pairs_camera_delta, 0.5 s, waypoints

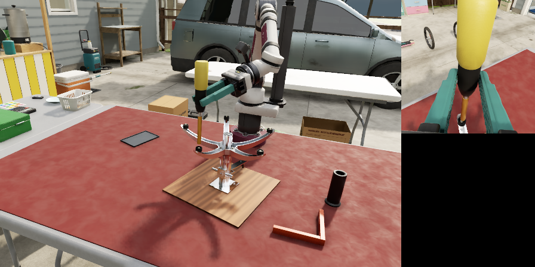R 1 -88 742, -82 48 -31, -51 -36 78, 29. Camera 557, 3 -92 -40

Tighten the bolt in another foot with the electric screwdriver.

position x=-31 y=-72 z=+100 rotation rx=-0.5 ry=+15.7 rz=+7.3 grip=-29
